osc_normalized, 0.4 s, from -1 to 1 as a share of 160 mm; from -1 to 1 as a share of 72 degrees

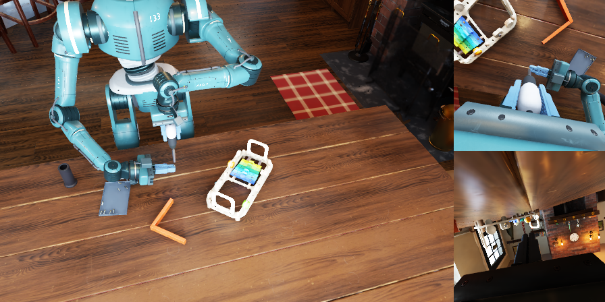R 419 32 65, 0 98 -20, -100 0 0, 2. L 425 45 234, 0 0 -100, 0 -100 0, 34. Base. Camera 1309 -23 1074, -66 20 -72, 26 96 2

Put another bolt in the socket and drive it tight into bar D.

[0.000, 0.000, 0.000, 0.000, 0.000, 0.000, 0.99, -0.009, -0.009, -0.074, 0.000, 0.000, 0.000, 1.00, 0.000, 0.000, 0.000]
